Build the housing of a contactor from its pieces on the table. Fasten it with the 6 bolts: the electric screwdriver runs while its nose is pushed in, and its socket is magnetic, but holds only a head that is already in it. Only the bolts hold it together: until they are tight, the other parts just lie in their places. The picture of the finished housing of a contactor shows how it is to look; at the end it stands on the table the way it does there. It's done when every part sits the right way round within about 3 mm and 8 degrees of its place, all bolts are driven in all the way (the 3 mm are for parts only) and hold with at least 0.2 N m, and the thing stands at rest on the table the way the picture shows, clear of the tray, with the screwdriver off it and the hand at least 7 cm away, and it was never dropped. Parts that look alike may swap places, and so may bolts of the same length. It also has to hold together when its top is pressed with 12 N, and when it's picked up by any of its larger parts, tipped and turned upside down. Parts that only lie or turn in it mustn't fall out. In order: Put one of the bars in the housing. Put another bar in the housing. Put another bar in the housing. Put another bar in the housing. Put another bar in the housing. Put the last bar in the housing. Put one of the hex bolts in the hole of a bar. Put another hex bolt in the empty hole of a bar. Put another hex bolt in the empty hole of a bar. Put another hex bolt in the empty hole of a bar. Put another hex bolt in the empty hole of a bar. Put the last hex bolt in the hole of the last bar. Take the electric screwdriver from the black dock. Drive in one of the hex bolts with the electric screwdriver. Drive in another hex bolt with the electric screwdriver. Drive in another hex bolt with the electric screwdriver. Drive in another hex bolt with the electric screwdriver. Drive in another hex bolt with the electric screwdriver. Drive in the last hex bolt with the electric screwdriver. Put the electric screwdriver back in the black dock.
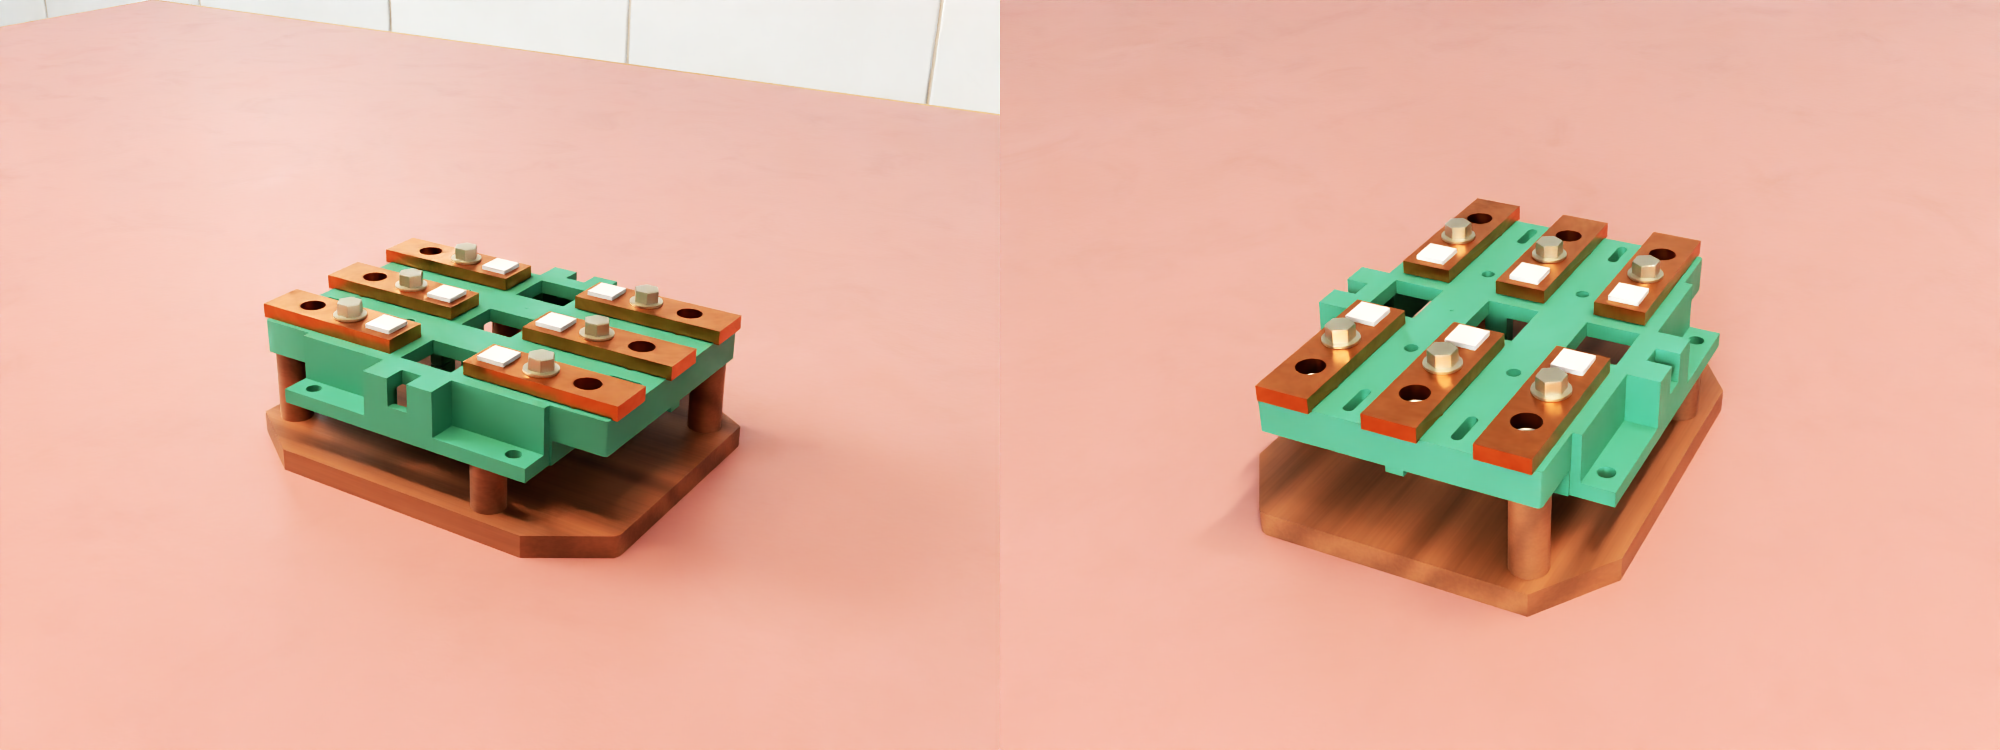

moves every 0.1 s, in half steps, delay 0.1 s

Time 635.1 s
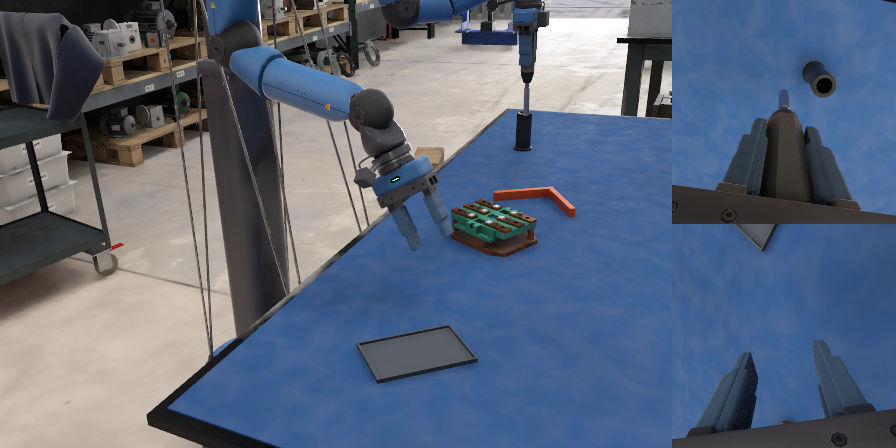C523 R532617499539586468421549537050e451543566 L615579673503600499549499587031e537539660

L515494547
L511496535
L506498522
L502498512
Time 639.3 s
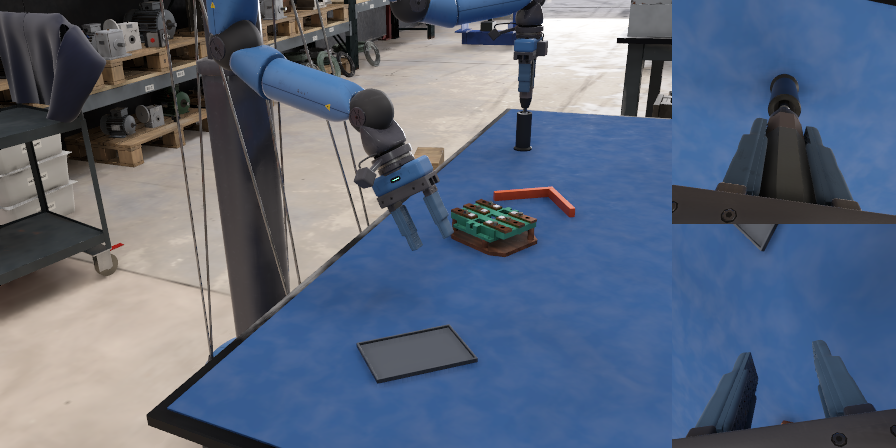C523 R532617499539586468421549537050e451543566 L619600687500600499548501588031e542537664

L500512500
L500506500
hold
hold
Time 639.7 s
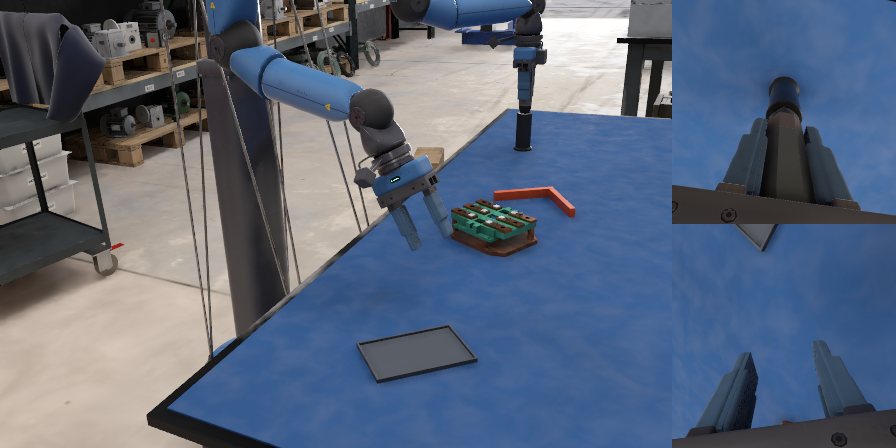C523 R532617499539586468421549537050e451543566 L619604687501600499548500588031e542537664

hold
L497498499500498500500
hold
hold
hold
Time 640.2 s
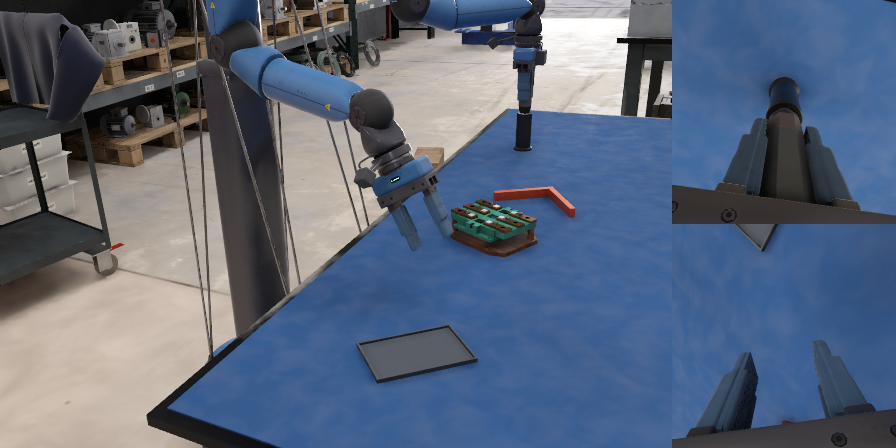C523 R532617499539586468421549537050e451543566 L618604687501600499547500588031e542537664

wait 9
L500498500500500500523
hold
hold
hold
hold
hold
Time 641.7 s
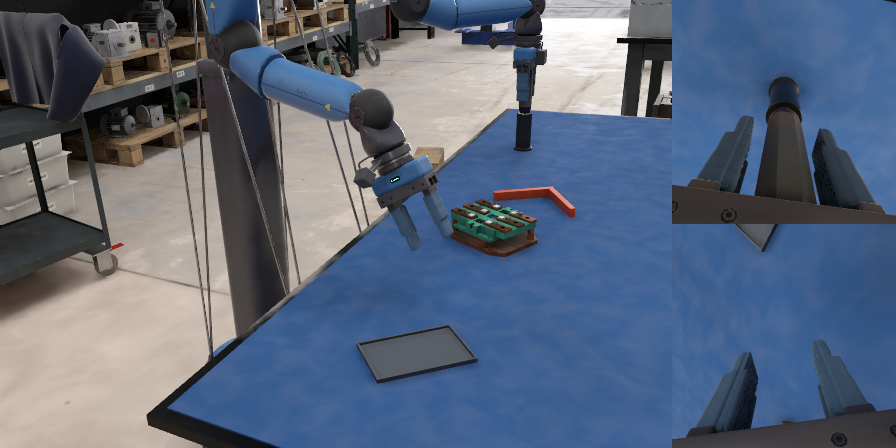C523 R532617499539586468421549537050e451543566 L619604687501600499547500588054e542537664

L500496500
L498488501
L497476499
L498458497
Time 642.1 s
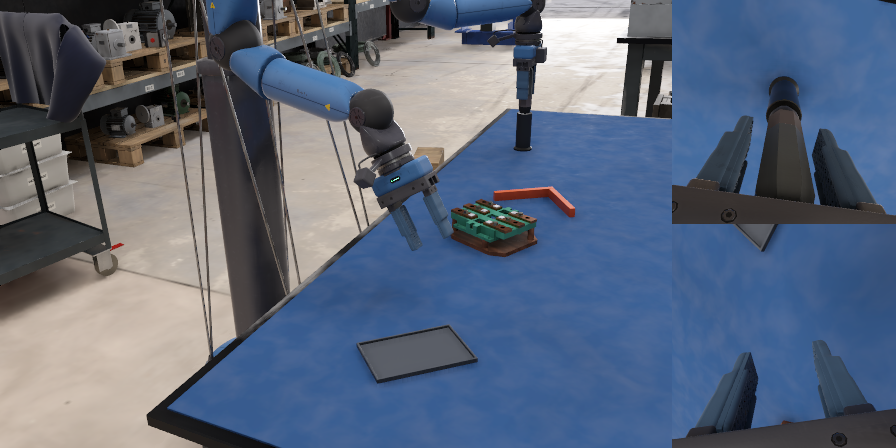C523 R532617499539586468421549537050e451543566 L618602687501600499547500588054e542537664

L499444498
L498434501
L499434503
L499442503
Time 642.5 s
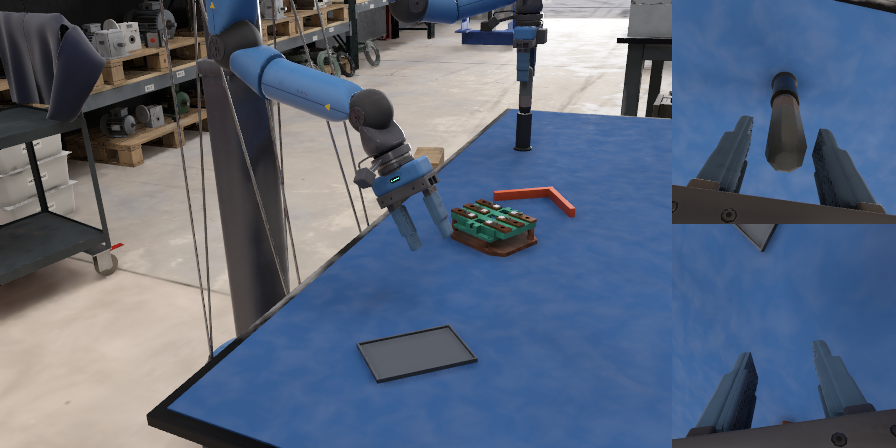C523 R532617499539586468421549537050e451543566 L618587687501600499547500588054e541537664

L499454503
L499466503
L500480500
hold
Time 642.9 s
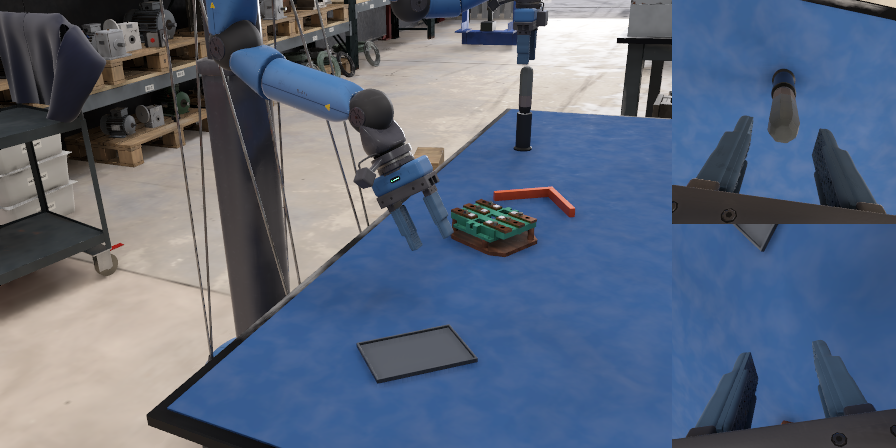C523 R532617499539586468421549537050e451543566 L618580687501600499547500588054e542537664

L500498500
hold
hold
hold
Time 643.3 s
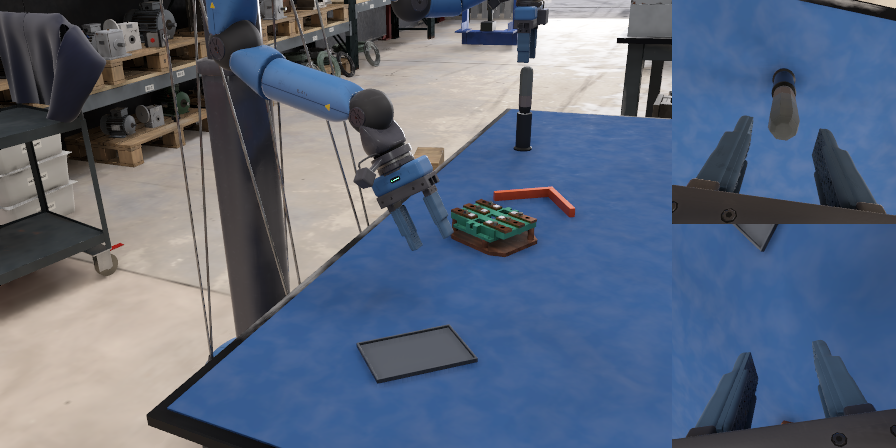C523 R532617499539586468421549537050e451543566 L618579687501600499547500588054e543536664

hold
hold
hold
hold
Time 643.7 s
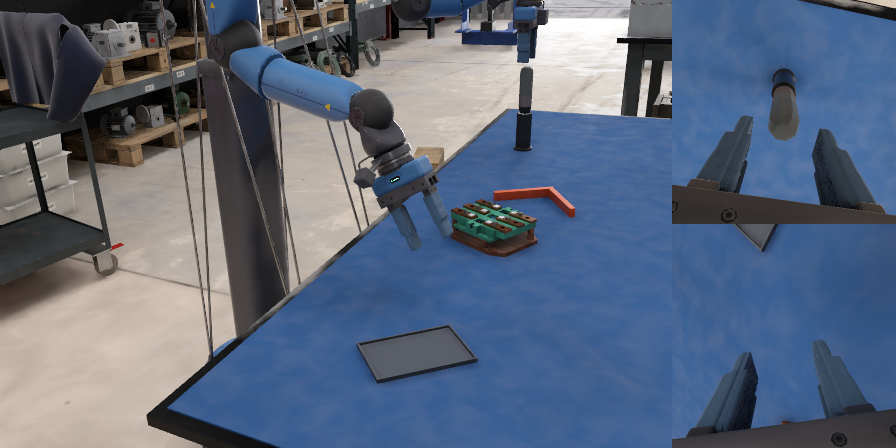C523 R532617499539586468421549537050e451543566 L618579687501600499547500588054e543536664

done
